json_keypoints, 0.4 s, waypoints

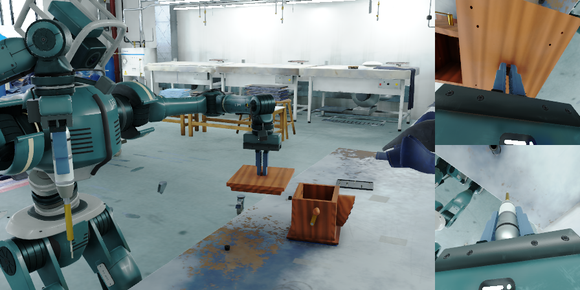R 402 -340 411, 0 0 -100, 77 -64 0, 32. L 420 386 205, 0 0 -100, -97 -24 0, 7. Base. Camera 1029 -832 623, -52 82 -24, 85 53 -2
{"right": {"points": [401.0, -339.9, 531.0, 381.8, -323.2, 411.0, 421.4, -356.1, 411.1]}, "left": {"points": [419.9, 386.2, 324.8, 406.2, 382.4, 204.8, 432.8, 389.1, 204.7]}, "base": [0.0, 0.0, 0.000]}

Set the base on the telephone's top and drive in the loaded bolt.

{"right": {"points": [400.5, -340.2, 532.0, 393.4, -333.4, 412.0, 408.9, -346.3, 412.1]}, "left": {"points": [525.5, 452.8, 328.7, 515.8, 450.0, 208.7, 535.3, 455.0, 208.7]}, "base": [0.0, 0.1, 0.000]}
